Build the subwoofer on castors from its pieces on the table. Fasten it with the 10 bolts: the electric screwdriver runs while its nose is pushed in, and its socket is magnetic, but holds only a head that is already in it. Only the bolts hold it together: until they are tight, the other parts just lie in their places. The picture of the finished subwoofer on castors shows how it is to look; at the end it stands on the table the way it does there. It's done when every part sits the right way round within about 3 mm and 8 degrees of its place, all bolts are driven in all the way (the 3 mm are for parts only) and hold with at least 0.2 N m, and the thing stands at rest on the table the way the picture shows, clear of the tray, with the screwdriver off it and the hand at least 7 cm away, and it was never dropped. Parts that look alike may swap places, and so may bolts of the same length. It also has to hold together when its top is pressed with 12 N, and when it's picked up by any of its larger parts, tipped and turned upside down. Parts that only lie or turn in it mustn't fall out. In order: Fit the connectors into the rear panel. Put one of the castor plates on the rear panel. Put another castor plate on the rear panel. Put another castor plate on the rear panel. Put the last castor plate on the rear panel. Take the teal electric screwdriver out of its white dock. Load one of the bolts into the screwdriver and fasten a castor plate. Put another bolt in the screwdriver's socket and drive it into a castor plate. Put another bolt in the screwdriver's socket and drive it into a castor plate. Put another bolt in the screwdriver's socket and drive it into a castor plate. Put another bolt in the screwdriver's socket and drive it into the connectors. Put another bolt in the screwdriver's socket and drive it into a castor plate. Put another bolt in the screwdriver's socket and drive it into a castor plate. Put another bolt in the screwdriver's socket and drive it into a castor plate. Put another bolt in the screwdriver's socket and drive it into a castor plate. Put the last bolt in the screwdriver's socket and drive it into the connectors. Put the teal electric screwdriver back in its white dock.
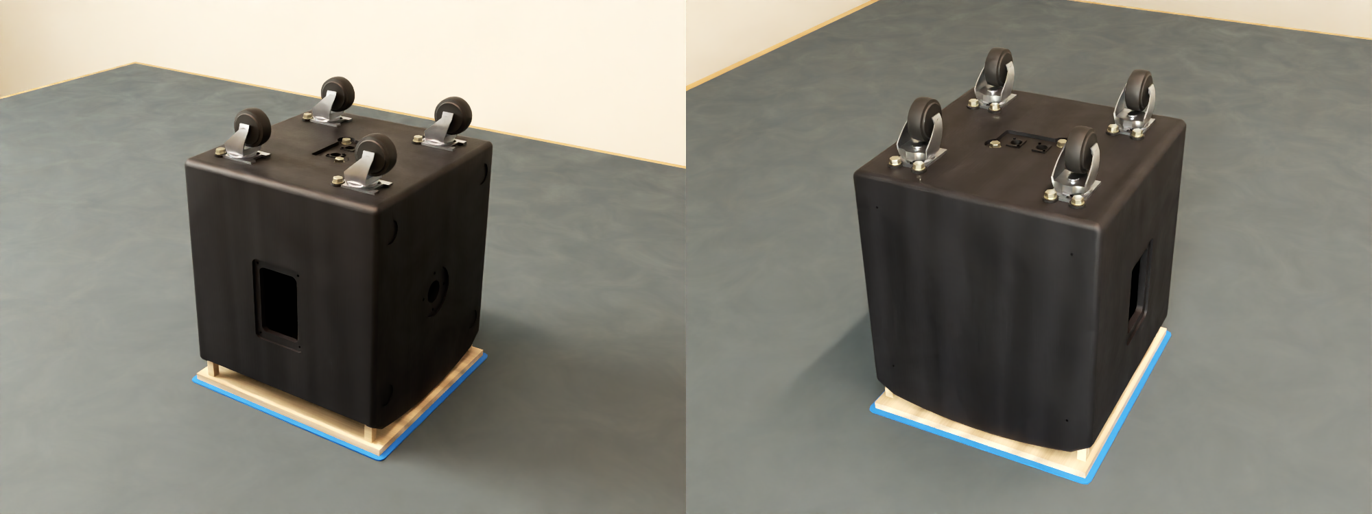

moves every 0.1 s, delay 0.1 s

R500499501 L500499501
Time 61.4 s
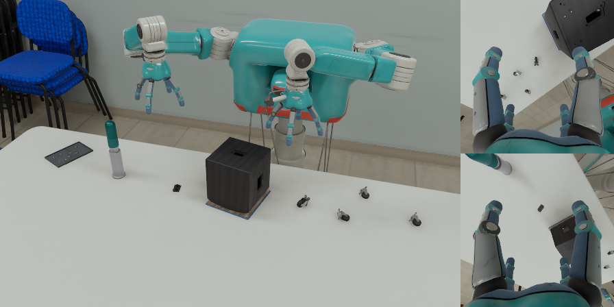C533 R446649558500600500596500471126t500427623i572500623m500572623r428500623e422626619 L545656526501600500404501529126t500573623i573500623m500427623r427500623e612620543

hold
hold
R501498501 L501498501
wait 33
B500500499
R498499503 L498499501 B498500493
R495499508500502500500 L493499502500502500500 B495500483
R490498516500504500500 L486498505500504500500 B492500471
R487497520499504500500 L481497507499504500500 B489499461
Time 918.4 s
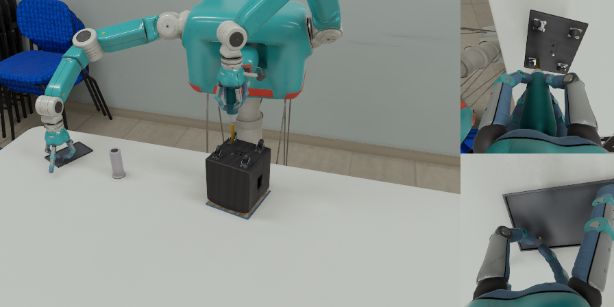C533 R345727595500600500600500494010t500488611i596500609m500512611r404500609e369642656 L501653555500600500545500411026t500520622i520500622m500480622r479500622e557561581

R499504500 Li459503465m502540467r541503466
R499504501 Li459503465m502540467r541503466
R500504501 Li459503465m502540467r541503466
R500503500 Li459503465m502540467r541503466
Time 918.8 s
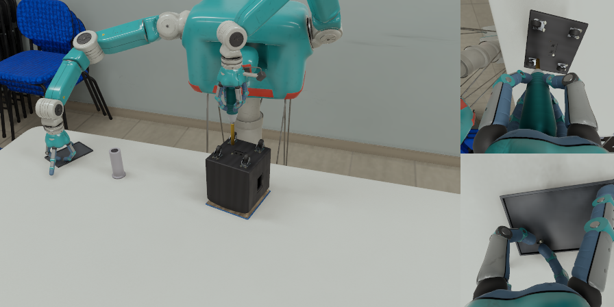C533 R345729595500600500600500494010t500488611i596500609m500512611r404500609e369643655 L501653555500600500545500411026t500520622i520500622m500480622r479500622e557561581

R500499500 Li459503465m502540467r541503466
Li459503464m502540466r541503465
Rm500501501 Li459503465m502540467r541503466
Li459503465m502540467r541503466
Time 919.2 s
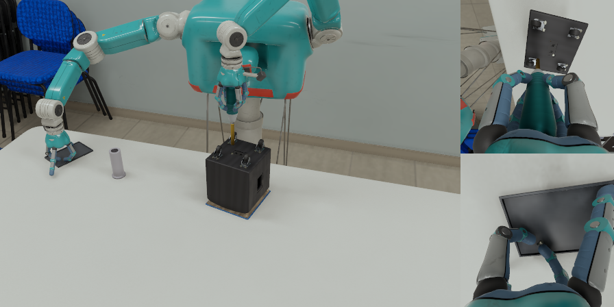C533 R345729595500600500600500494010t500488611i596500609m500512611r404500609e369643655 L501653555500600500545500411026t500520622i520500622m500480622r479500622e557561581

Li459503465m502540467r541503466
Li459503465m502540467r541503466
Li459503465m502540467r541503466
Li459503465m502540467r541503466
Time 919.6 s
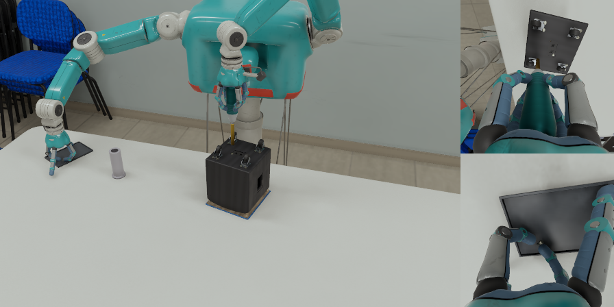C533 R345729595500600500600500494011t500488611i596500609m500512611r404500609e369643655 L501653555500600500545500411026t500520622i520500622m500480622r479500622e557561581

L501504501i459503465m502540467r541503466
Li459503465m502540467r541503466
L501503501i459503465m502540467r541503466
Li459503465m502540467r541503466
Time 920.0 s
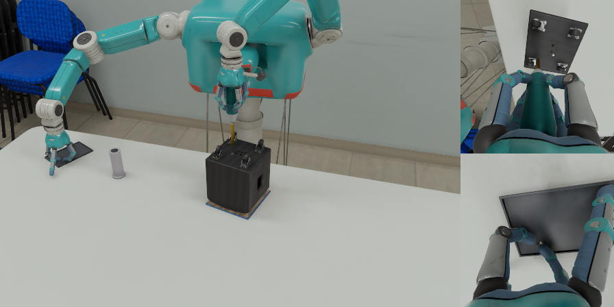C533 R345729595500600500600500494011t500488611i596500609m500512611r404500609e369643655 L501653555500600500545500411026t500520622i520500622m500480622r479500622e557561581

R501500500m500501501 Li459503465m502540467r541503466
Rt500502500m500499501 Li459503465m502540467r541503466
R501501500t500505500m500496500 Li459503465m502540467r541503466
R501501500m500495500 Li459503465m502540467r541503466
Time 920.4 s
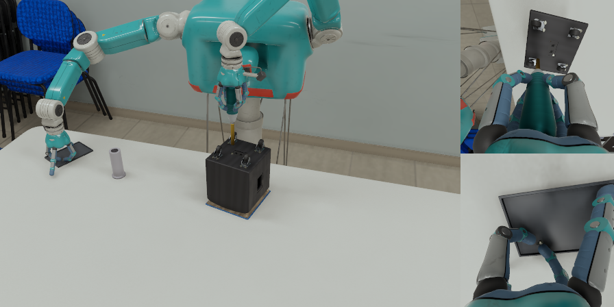C533 R345729595500600500600500494009t500489611i596500609m500511611r404500609e369643655 L501653555500600500545500411026t500520622i520500622m500480622r479500622e557561581

Rt500505500m500495500 Li459503464m502540466r541503465
Rt500505500m500495500 Li459503464m502540466r541503465
Rm500495500 Li459503465m502540467r541503466
Rt500501499m500498499 Li459503465m502540467r541503466
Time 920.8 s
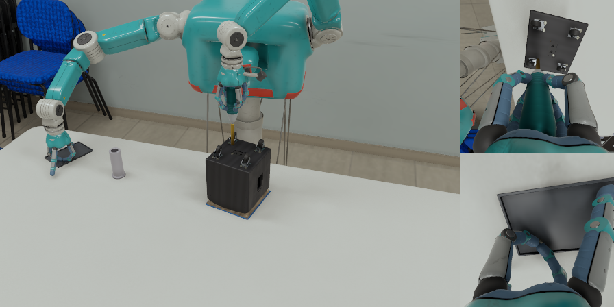C533 R345729595500600500600500494000t500495611i596500609m500506611r404500609e369643655 L501653555500600500545500411026t500520622i520500622m500480622r479500622e557561581

R500501501t500503497i497500502m500495496r502500502 Li459503465m502540467r541503466
Ri495500504r504500503 Li459503465m502540467r541503466
R500500501i495500504r505500504 Li459503465m502540467r541503466
Ri495500504m500494495r505500504 Li459503465m502540467r541503466
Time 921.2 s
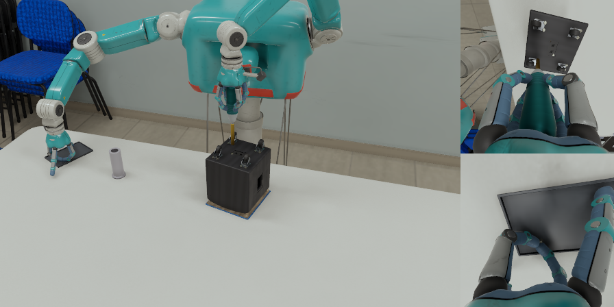C533 R345729595500600500600500494000t500495611i593500611m500506611r407500611e369643655 L501653555500600500545500411026t500520622i520500622m500480622r479500622e557561581

Rt500504497i495500504m500493495r505500504 Li459503465m502540467r541503466
R500500500i495500504r505500504 Li459503465m502540467r541503466
Ri495500504r506500504 Li459503465m502540467r541503466
Li459503465m502540467r541503466
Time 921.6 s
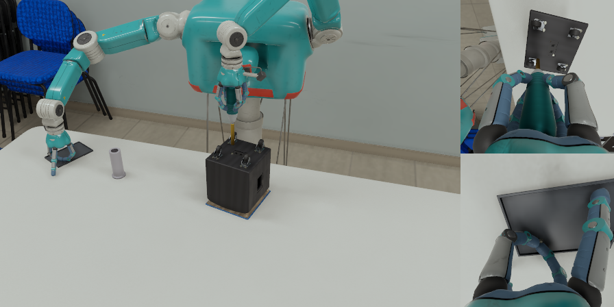C533 R345729595500600500600500494000t500495611i591500613m500506611r412500615e369643655 L501653555500600500545500411026t500520622i520500622m500480622r479500622e557561581

Ri495500504 Li459503465m502540467r541503466
Rr506500504 Li459503465m502540467r541503466
Li459503465m502540467r541503466
Ri493500505 Li459503465m502540467r541503466
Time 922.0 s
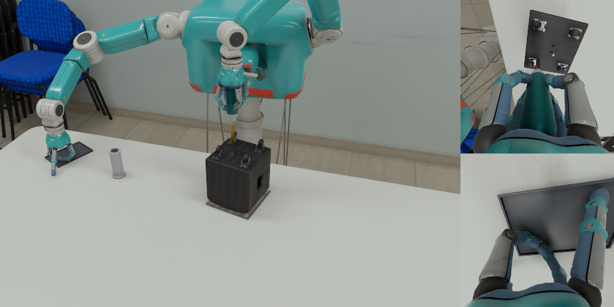C533 R345729595499600500600501494000t500495611i591500613m500506611r413500616e369643655 L501653555500600500545500411026t500520622i520500622m500480622r479500622e557561581

Rt500505496i494500504m500491493r505500503 Li459503465m502540467r541503466
R500500500t500506495m500489492 Li459503465m502540467r541503466
R500498500t500507494m500489491 Li459503465m502540467r541503466
R500495501r506500504 Li459503465m502540467r541503466
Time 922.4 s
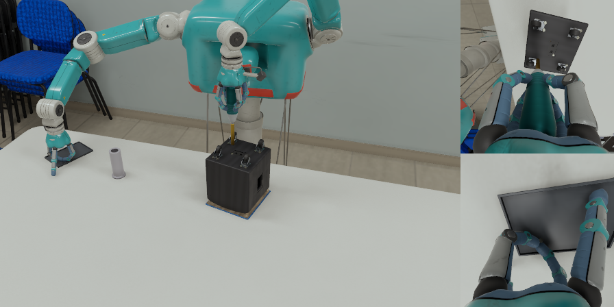C533 R345729595499600500600501494000t500495611i590500614m500506611r413500616e369643655 L501653555500600500545500411026t500520622i520500622m500480622r479500622e557561581

R500494501i494500504 Li459503465m502540467r541503466
R500495500i494500504r504500502 L501504501i459503465m502540467r541503466
Ri494500503m500488491r501500501 Li459503465m502540467r541503466
Ri495500503r501500500 L501503501i459503465m502540467r541503466
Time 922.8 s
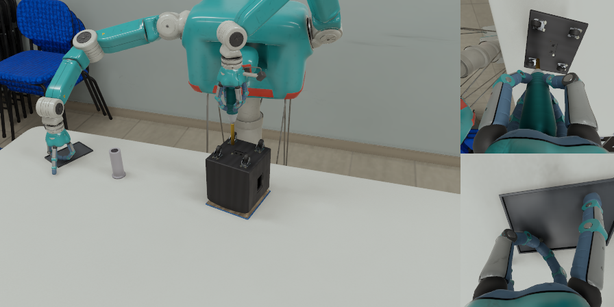C533 R345728595500600500600500494000t500495611i584500618m500506611r419500620e369642656 L501653555500600500545500411026t500520622i520500622m500480622r479500622e557561581

Ri496500502 Li459503465m502540467r541503466
Ri495500503r500500499 Li459503465m502540467r541503466
Ri496500502r502500501 Li459503465m502540467r541503466
Rr504500502 Li459503465m502540467r541503466
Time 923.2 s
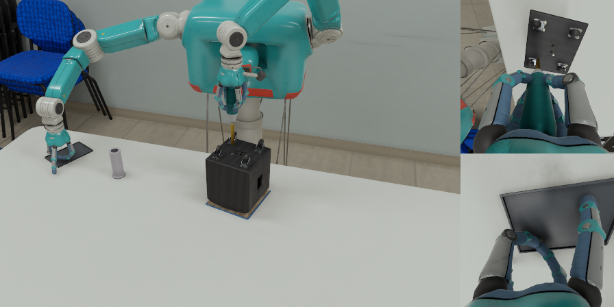C533 R345727595499600500600501494000t500495611i581500620m500506611r420500620e369642656 L501653555500600500545500411026t500520622i520500622m500480622r479500622e557561581

Li459503465m502540467r541503466
Ri497500502 Li459503465m502540467r541503466
Ri496500502 Li459503465m502540467r541503466
Ri497500501r501500500 Li459503465m502540467r541503466
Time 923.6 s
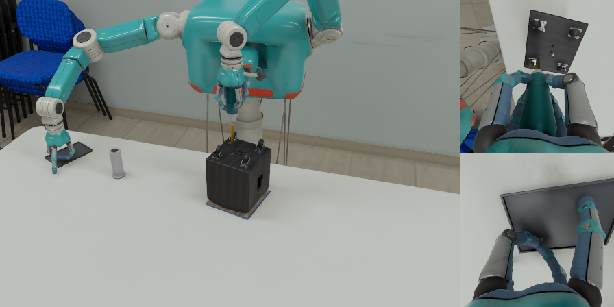C533 R345727595499600500600501494000t500495611i580500620m500506611r423500622e369642656 L501653555500600500545500411026t500520622i520500622m500480622r479500622e557561581

Ri498500501 Li459503465m502540467r541503466
Ri497500501r501500500 Li459503465m502540467r541503466
Ri496500502 Li459503465m502540467r541503466
Li459503465m502540467r541503466
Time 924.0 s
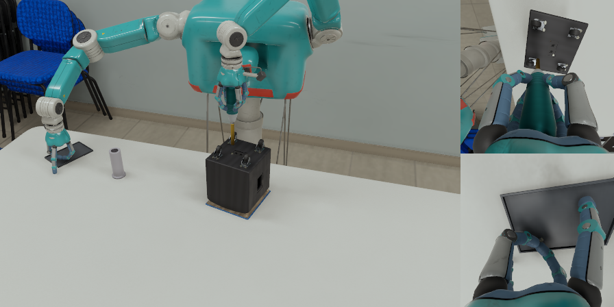C533 R345727595499600500600501494000t500495611i580500620m500506611r424500622e369642656 L501653555500600500545500411026t500520622i520500622m500480622r479500622e557561581

Ri496500502 Li459503465m502540467r541503466
Li459503465m502540467r541503466
Li459503465m502540467r541503466
Li459503465m502540467r541503466
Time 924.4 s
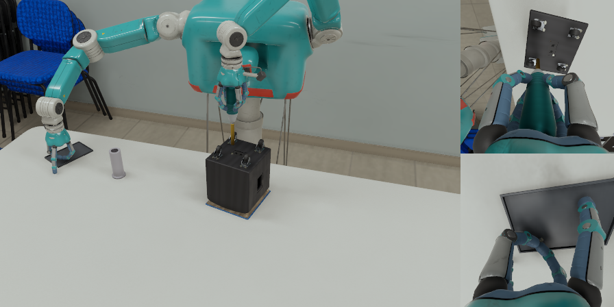C533 R345727595499600500600501494000t500495611i579500620m500506611r425500622e369642656 L501653555500600500545500411026t500520622i520500622m500480622r479500622e557561581

Li459503465m502540467r541503466
Li459503465m502540467r541503466
R502497499499496499500 L501498501i459503465m502540467r541503466
R505494498498490498500 L501492501i459503465m502540467r541503466
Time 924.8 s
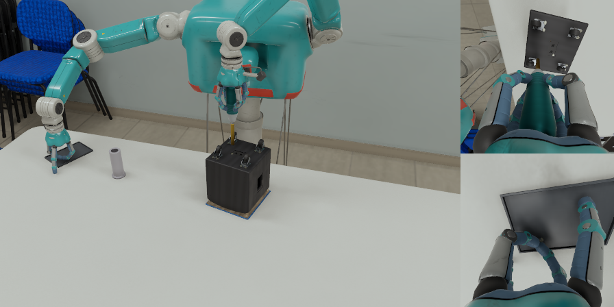C533 R345727595500600500600500494000t500495611i579500620m500506611r425500622e369642656 L501652555500600500545500411026t500520622i520500622m500480622r479500622e557561581

R510490498497482498500 L499482501i459503464m502540466r541503465
R515486498496474497500m500488490 L498472502500501501500t500470479i458503463m502540466r541503465
R517483499495468496500 L495472503500502503500i458503463m502540466r541503465
R518482499494466496500 L493482504501502504500i459503464m502540467r541503465
